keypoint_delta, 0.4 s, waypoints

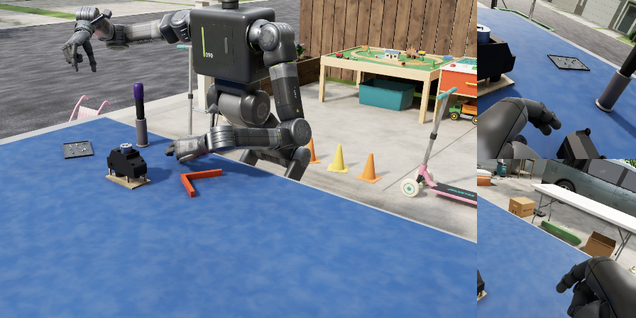R -523 368 1729, 25 91 -34, -44 -21 -88, 47, tips 15 4 124, 15 89 125, 6 43 74, -10 40 66, -21 39 59. L -178 615 1590, -15 56 82, 98 0 17, 75, tips 15 -1 124, 24 -91 125, 6 -93 125, -10 -40 66, -21 -39 60. Base. Camera 1423, 0 38 93, 100 0 0

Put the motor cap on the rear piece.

R499500500501499496503501504t500500500i500500500m500500500r500500500l500500499 L497508517485499497514500502t500488500i500505500m500507500r500500498l500499498 B500500500
